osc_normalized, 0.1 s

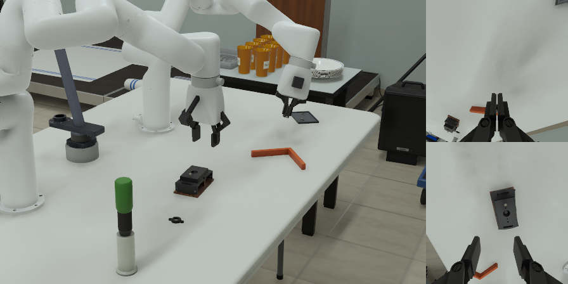R 433 2 158, -1 6 -100, -100 8 2, 54. L 479 489 94, -10 -30 -95, 86 46 -23, 2. Camera 1199 -1410 786, -43 82 -37, 88 47 2

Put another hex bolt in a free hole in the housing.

[0.024, 0.042, 0.032, 0.015, -0.001, -0.010, -0.21, 0.005, -0.150, 0.022, -0.070, -0.023, -0.050, 1.00]
